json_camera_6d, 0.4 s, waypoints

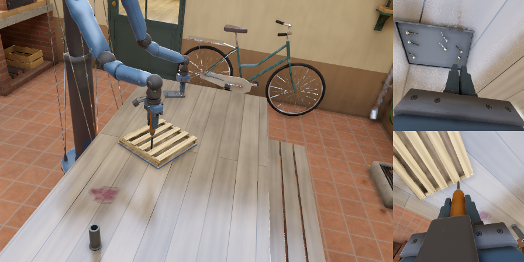R -214 -31 1558, -11 83 54, 60 49 -64, 30. L -104 -294 2341, -9 90 42, 98 0 20, 7. Base. Camera 1065, 12 -84 -54
{"right": {"position": [-0.214, -0.031, 1.558], "rotation": [0.795, -0.248, 0.553, 0.595, 0.492, -0.635], "gripper": 0.030}, "left": {"position": [-0.104, -0.294, 2.341], "rotation": [-0.185, -0.426, 0.886, 0.979, 0.002, 0.205], "gripper": 0.007}, "base": [0.000, 0.000, 0.000]}

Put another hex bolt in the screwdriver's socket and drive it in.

{"right": {"position": [-0.217, -0.021, 1.562], "rotation": [0.795, -0.249, 0.553, 0.595, 0.491, -0.636], "gripper": 0.001}, "left": {"position": [-0.108, -0.277, 2.352], "rotation": [-0.221, -0.426, 0.877, 0.972, -0.019, 0.236], "gripper": 0.009}, "base": [0.000, 0.000, 0.000]}
